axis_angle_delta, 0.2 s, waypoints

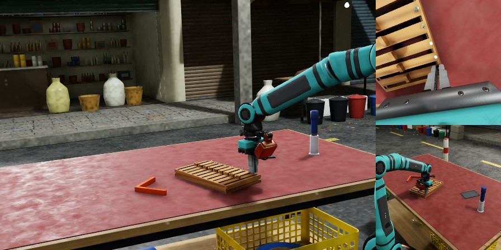R 568 125 46, 0 0 -100, 4 -100 0, 6. Base. Camera -666 1140 532, 85 -50 -19, -52 -85 -5

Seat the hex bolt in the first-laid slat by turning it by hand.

position: 0.0 0.0 0.1; rotation: -0.94 0.29 -0.18 0.1; gripper: 0.6
base: 0.0 0.0 0.0
